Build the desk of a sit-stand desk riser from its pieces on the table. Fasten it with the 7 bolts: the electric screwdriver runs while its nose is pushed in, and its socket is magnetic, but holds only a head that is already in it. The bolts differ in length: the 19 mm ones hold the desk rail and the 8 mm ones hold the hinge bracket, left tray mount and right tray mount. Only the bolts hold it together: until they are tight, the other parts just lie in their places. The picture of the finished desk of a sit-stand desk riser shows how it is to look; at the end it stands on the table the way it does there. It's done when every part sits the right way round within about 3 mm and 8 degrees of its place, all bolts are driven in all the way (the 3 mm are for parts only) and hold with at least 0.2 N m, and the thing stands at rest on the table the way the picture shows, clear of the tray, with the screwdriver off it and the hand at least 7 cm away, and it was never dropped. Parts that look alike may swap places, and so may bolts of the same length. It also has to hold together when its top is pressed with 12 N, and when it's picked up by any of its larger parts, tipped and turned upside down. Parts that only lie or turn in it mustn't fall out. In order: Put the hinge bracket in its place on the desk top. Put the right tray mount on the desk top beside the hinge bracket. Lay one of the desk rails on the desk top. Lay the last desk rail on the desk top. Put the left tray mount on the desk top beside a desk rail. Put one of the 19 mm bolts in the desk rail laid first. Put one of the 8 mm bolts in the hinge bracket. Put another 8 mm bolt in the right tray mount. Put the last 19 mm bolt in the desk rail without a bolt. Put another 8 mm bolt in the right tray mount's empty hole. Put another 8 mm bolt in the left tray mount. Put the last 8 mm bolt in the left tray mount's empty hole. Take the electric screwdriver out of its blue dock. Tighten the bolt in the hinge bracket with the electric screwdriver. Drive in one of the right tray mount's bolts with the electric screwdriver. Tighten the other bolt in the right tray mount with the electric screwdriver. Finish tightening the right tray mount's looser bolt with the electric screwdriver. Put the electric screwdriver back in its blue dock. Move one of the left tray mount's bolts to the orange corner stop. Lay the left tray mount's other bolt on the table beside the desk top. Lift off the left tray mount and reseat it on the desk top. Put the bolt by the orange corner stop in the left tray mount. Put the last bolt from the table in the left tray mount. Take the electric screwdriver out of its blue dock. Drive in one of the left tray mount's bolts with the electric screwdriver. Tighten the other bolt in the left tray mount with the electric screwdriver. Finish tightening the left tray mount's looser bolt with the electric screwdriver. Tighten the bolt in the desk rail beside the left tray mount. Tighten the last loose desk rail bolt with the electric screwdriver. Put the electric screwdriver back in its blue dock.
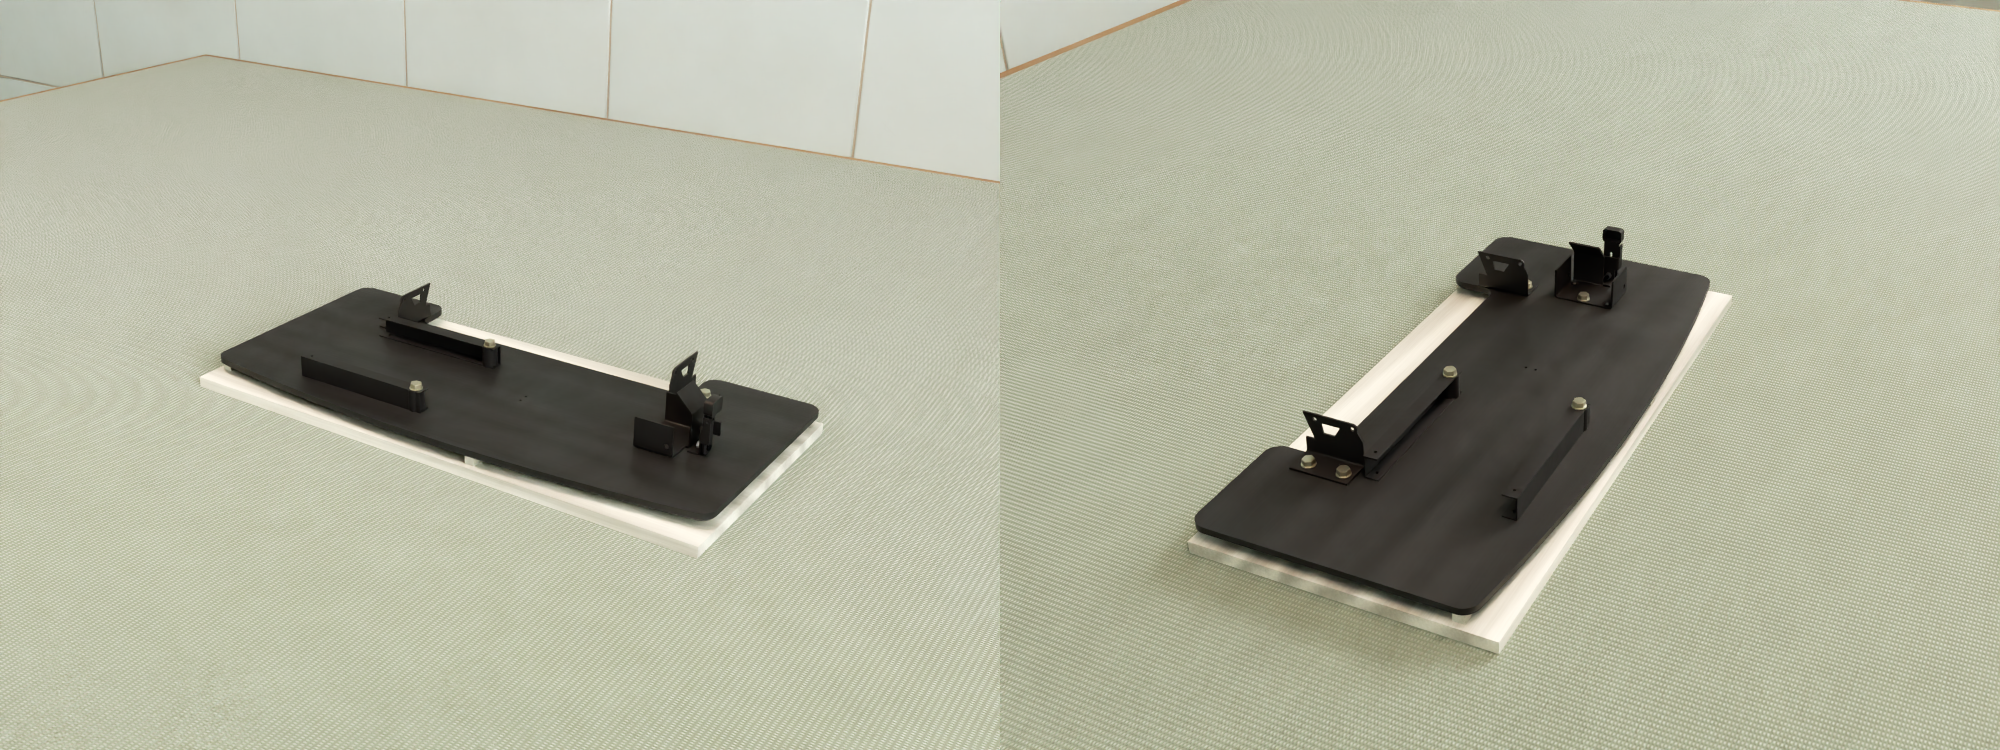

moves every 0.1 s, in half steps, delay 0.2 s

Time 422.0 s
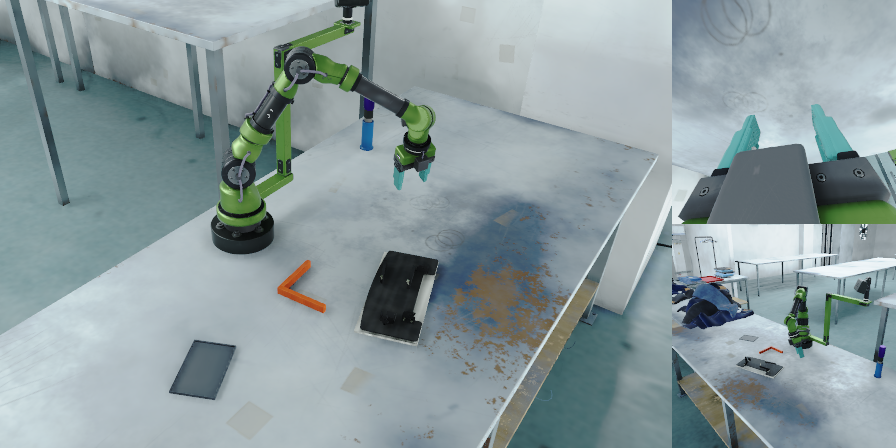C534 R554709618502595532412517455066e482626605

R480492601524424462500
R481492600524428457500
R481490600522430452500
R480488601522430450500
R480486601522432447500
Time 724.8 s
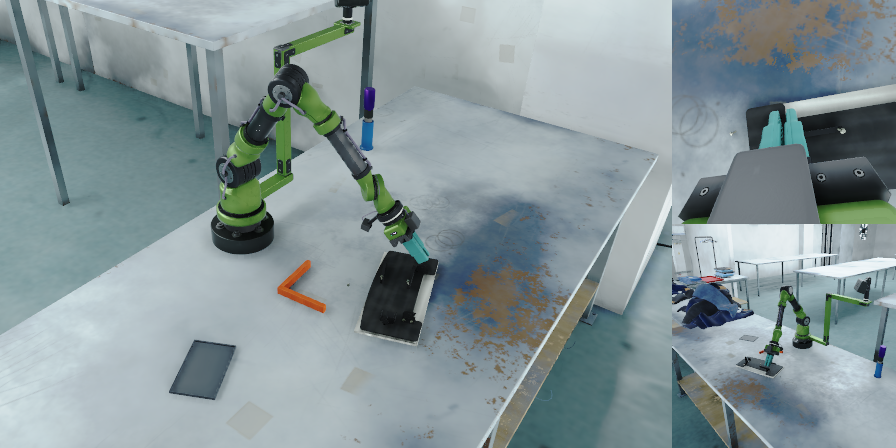C534 R559732560560578482470500405008e476627577

hold
Re506496520
hold
hold
hold
hold
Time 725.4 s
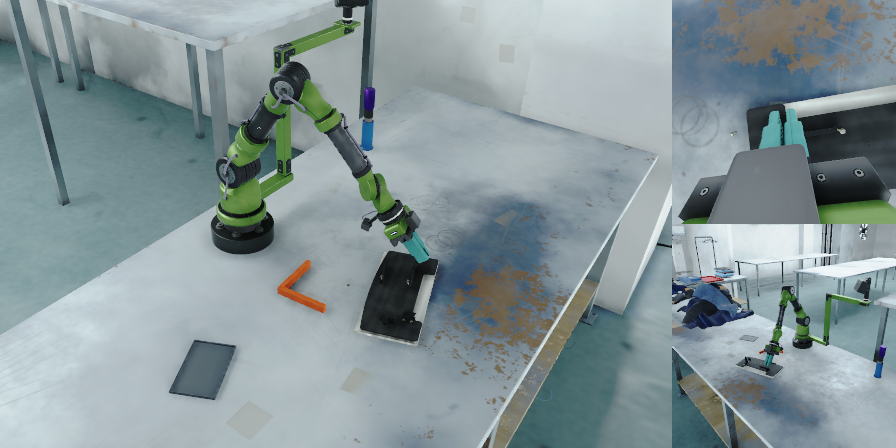C534 R559731560560578482470501405008e476626580

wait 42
R500500500500500500512
R500494500
R499488499503500500500
R490478499507502498500
R479474499514506499500
R466476496528510499500
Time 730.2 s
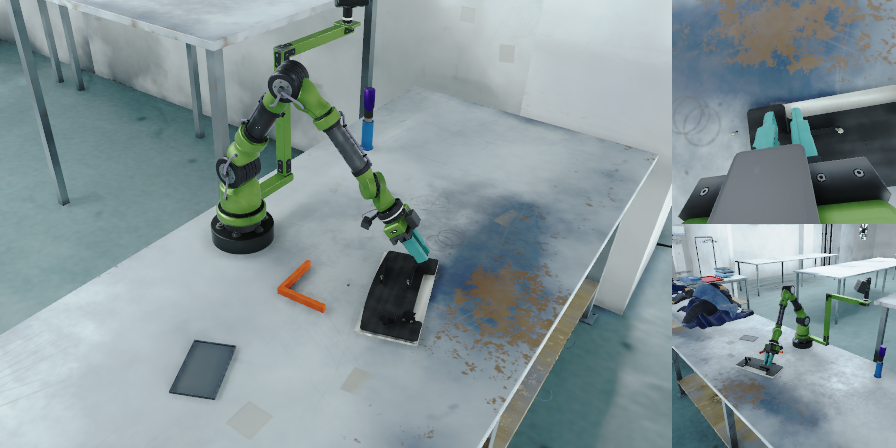C534 R559730560560578483470502405020e475626581

R460482493540514498500
R454486491554520501500
R449490494570524504500
R446492491578528510500
R444494490578530515500
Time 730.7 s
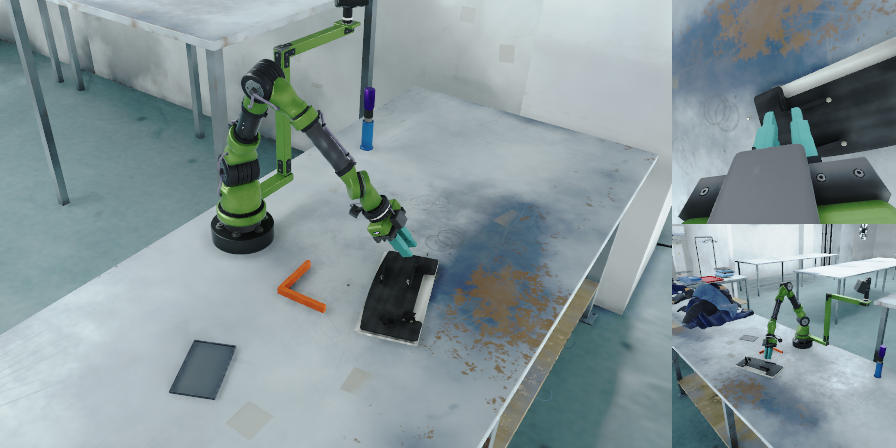C534 R548724559559581504457536417020e462623573

R443498491579528524500
R444500490578526528500
R446504488576524535500
R444508490574522541500
R444512490570518548500
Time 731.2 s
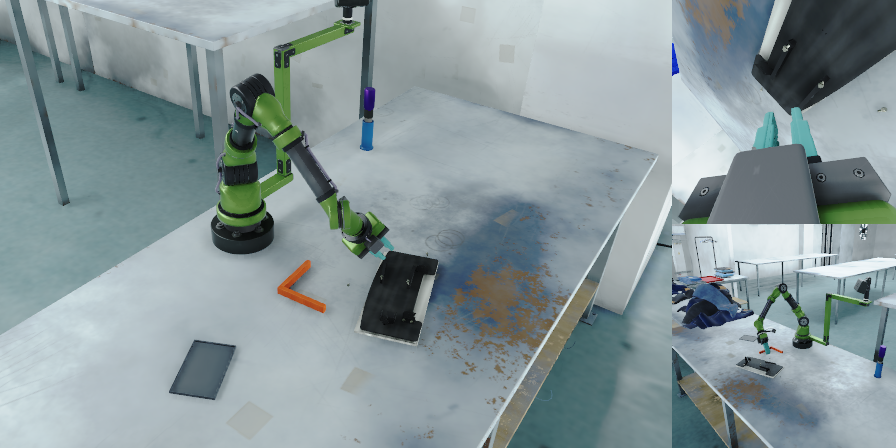C534 R532723556551572547430567474020e457627563

R447516489569514552500
R449526491565512557500
R447536492560508558500e519578438
R457548496546504548500
R472554498530502533500
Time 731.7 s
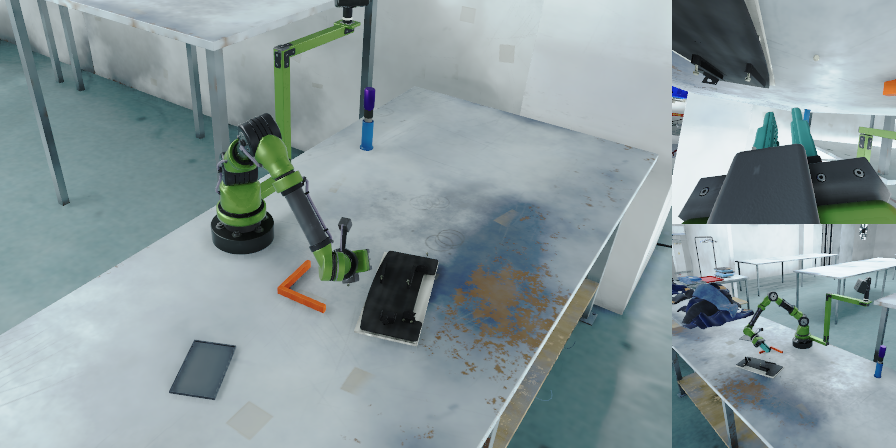C534 R517728553531549581405525521020e462642547

R486546501516500518500
R496534499
R500520500
R503508500
R501502499
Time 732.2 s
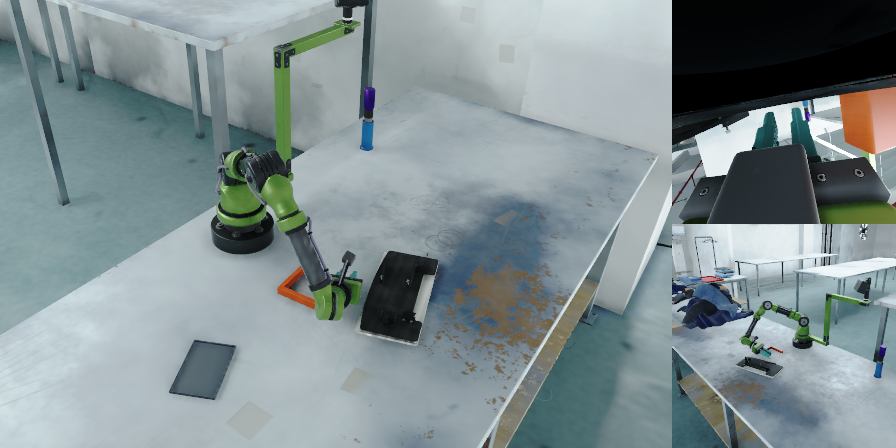C534 R512740552522537590403499524020e465658537

hold
R500500500
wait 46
R500500500500500500492
R500502500
R500506500
R501510499
R501512499
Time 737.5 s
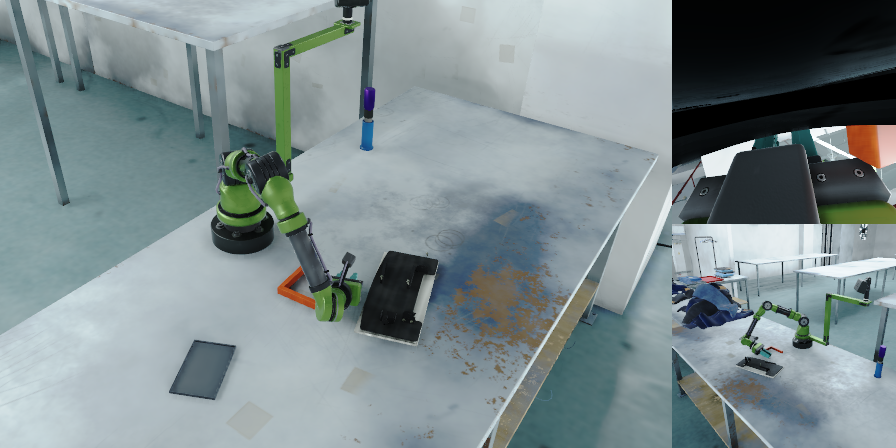C534 R512741552523537590403500524020e466659537

R500510500
R499506501500500500488
hold
R500502500
hold
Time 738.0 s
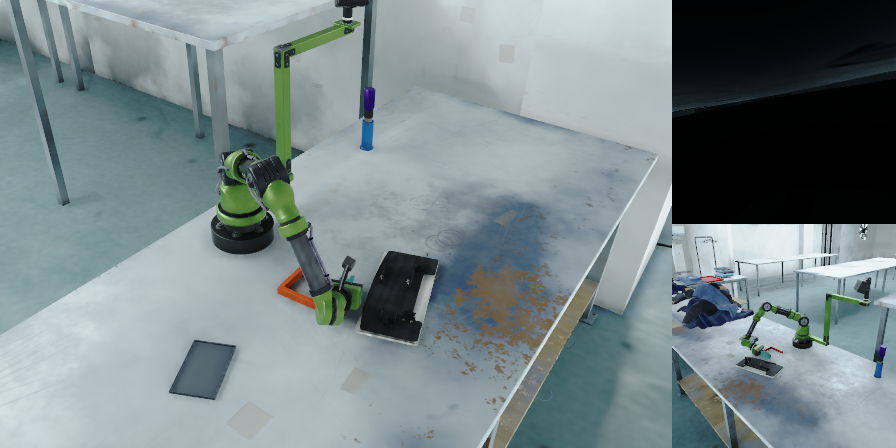C534 R512743552523537590403500524006e466661536

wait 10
R500496500
R500488500499500501500
R506470503497500503500
R516458506492500503500
R540456513475502512500
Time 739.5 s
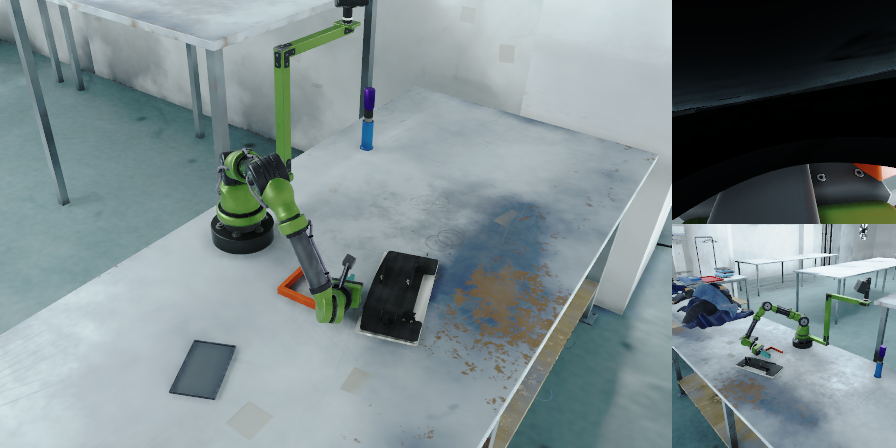C534 R512741552522538590403499524006e466660536

R564464519458506522500
R576476521446508526500
R577486520439512528500
R574492520437514527500
R569496520440514524500
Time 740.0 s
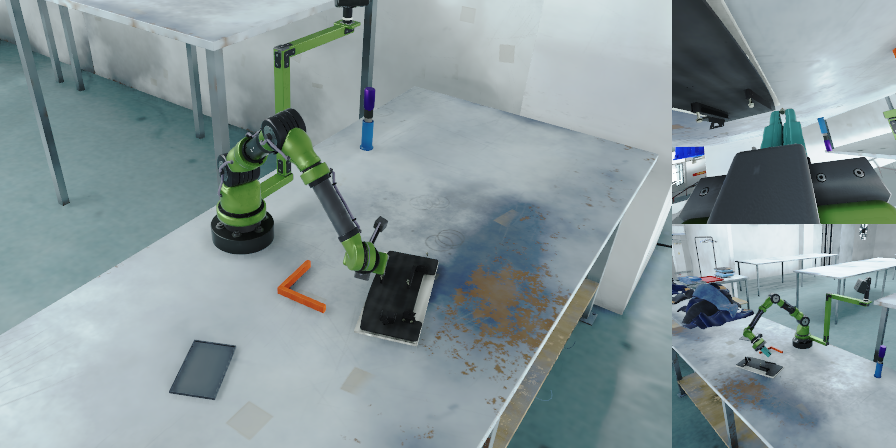C534 R527732557516570570405492530006e474642553

R563500520444514522500
R562502522447514519500
R562504522447514516500
R565508521450514513500
R562520522462510509500
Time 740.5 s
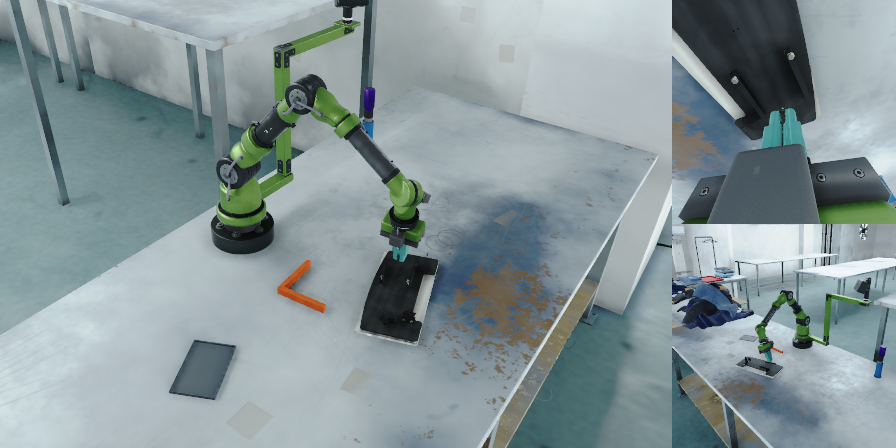C534 R546731562504598521412493547006e485632579

R552528518475508507500
R530530509486504503500
R511528502
R503518500
R500510500
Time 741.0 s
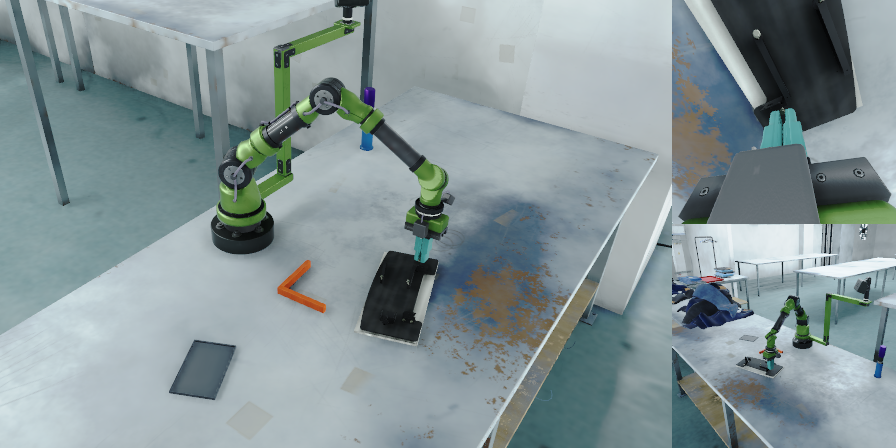C534 R559737566497600494416501554006e497639593

hold
hold
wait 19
R499502499
hold
R499504499
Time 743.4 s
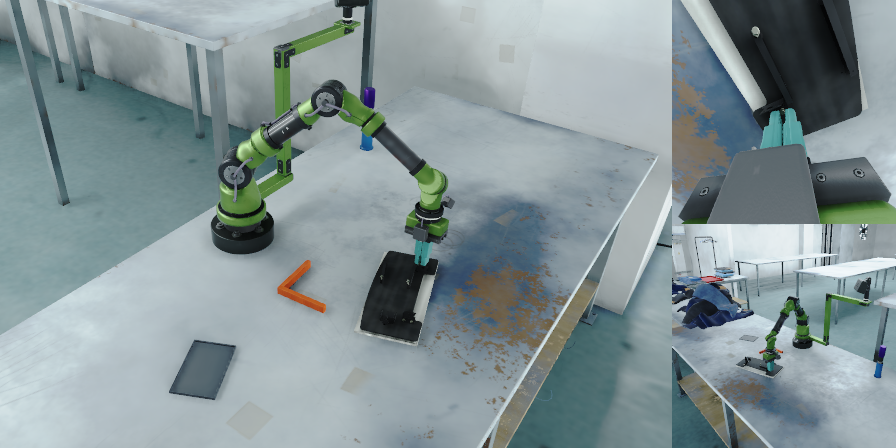C534 R559739566498600494416501554006e499640593

R499506499
R499506499
R500504500
hold
R500502500
